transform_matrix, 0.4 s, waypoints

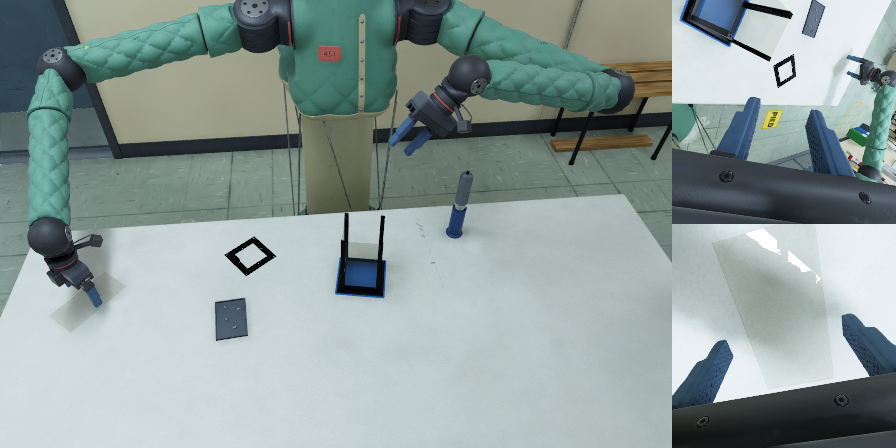R 677 -724 42, -1 0 -100, 63 77 0, 103. L 585 88 379, 13 -66 -74, 13 -73 67, 44. Base. Camera 1534 -141 1114, -69 5 -72, 8 100 -1
right matrix: -0.773 0.635 -0.007 0.677 0.635 0.773 0.004 -0.724 0.007 -0.002 -1.000 0.042; gripper: 0.103
left matrix: 0.983 0.131 0.127 0.585 0.183 -0.730 -0.659 0.088 0.006 0.671 -0.742 0.379; gripper: 0.044
base: 0.000 0.000 0.000

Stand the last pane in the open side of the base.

right matrix: -0.772 0.635 -0.006 0.679 0.635 0.772 0.003 -0.723 0.007 -0.002 -1.000 0.012; gripper: 0.100
left matrix: 0.983 0.131 0.127 0.585 0.182 -0.732 -0.657 0.087 0.007 0.669 -0.743 0.379
